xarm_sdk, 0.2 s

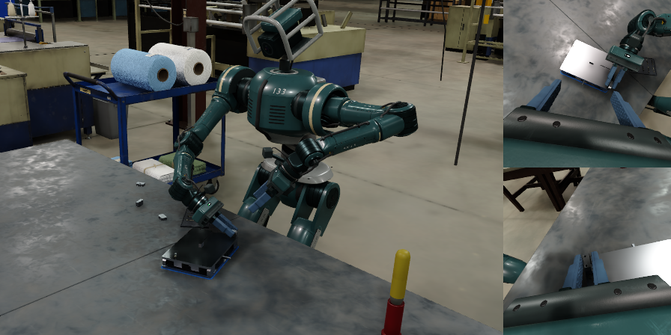R 443 171 55, -34 77 -54, 92 40 -1, 17. L 475 299 209, 39 -54 -74, -81 -58 0, 90. Base. Camera 1499 1239 816, -68 -64 -34, -69 72 3
right.set_servo_cartesian([442.9, 171.0, 54.6, -179.3, -57.6, 113.1])
right.set_gripper_position(132)
left.set_servo_cartesian([475.4, 298.6, 209.0, -179.9, -41.9, -54.6])
left.set_gripper_position(695)
base.move(0.0, 0.0, 0.0)

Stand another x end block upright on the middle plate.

right.set_servo_cartesian([443.8, 168.9, 58.6, -179.3, -57.6, 113.1])
right.set_gripper_position(194)
left.set_servo_cartesian([475.1, 298.9, 209.1, -179.9, -41.9, -54.6])
base.move(0.0, 0.1, 0.0)
